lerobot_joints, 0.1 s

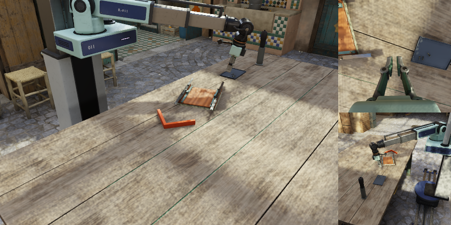R joints -41 82 153 153 4 -95 20, 572 477 84, -22 -9 -97, -36 93 0, 11. Torso joints 680. Base. Camera 1292 -750 610, -60 63 -50, 73 68 0
{"j1.pos": -41.1, "j2.pos": 82.2, "j3.pos": 153.4, "j4.pos": 153.3, "j5.pos": 4.1, "j6.pos": -95.2, "j7.pos": 19.7, "grip.pos": 11, "t1.pos": 680.0, "forward.pos": 0.0, "left.pos": 0.0, "turn_left.pos": 0.0}

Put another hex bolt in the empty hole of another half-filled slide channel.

{"j1.pos": -44.4, "j2.pos": 82.2, "j3.pos": 165.8, "j4.pos": 165.8, "j5.pos": 2.5, "j6.pos": -97.7, "j7.pos": 11.3, "grip.pos": 11, "t1.pos": 680.0, "forward.pos": 0.0, "left.pos": -0.1, "turn_left.pos": 0.0}
